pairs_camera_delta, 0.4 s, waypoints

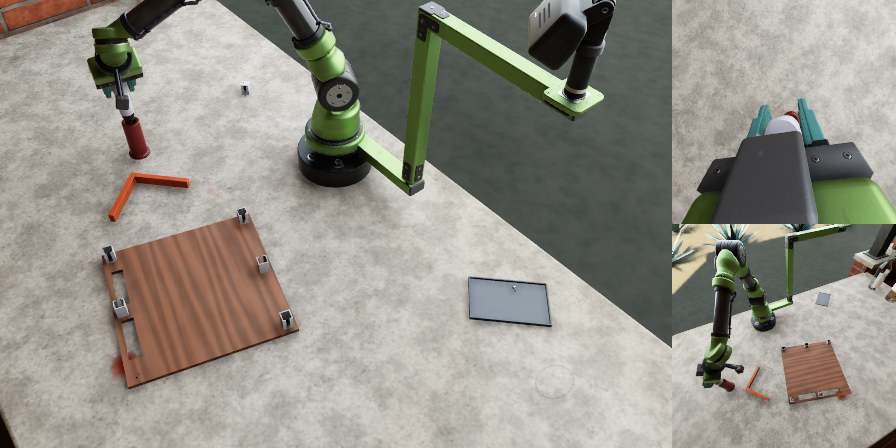R -467 -295 1352, -27 18 95, 88 -35 32, 39. Camera 970, 0 -68 -74

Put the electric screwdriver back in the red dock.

position x=+0 y=+8 z=+10 grip=-39
